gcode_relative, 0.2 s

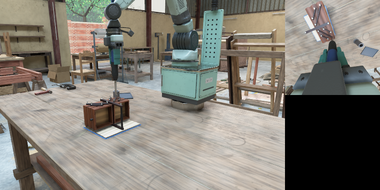R 418 -143 287, 0 1 -100, -15 -99 -1, 31. Camera 1030 668 389, -68 -69 -26, -71 70 -1

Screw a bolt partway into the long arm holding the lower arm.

G91 G1 X0.3 Y-0.5 Z-0.4 A0.0 B0.0 C0.0 S0.4
